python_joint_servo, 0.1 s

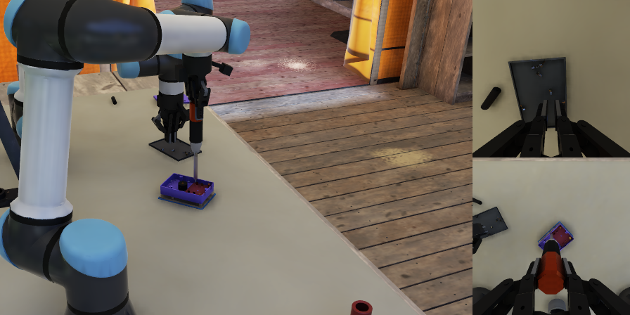R joints 37 12 91 103 90 37, 434 33 250, 0 0 -100, 0 -100 0, 32. L joints 0 4 134 137 92 106, 453 294 55, -1 3 -100, -96 -27 0, 10. Camera -117 -1371 876, 39 80 -45, 91 -41 4
right.servo_j([0.652, 0.215, 1.581, 1.793, 1.575, 0.653])
right.gripper.move(0.032)
left.servo_j([0.000, 0.072, 2.334, 2.399, 1.603, 1.844])
left.gripper.move(0.010)

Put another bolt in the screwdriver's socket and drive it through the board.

right.servo_j([0.655, 0.218, 1.581, 1.792, 1.580, 0.656])
right.gripper.move(0.023)
left.gripper.move(0.009)
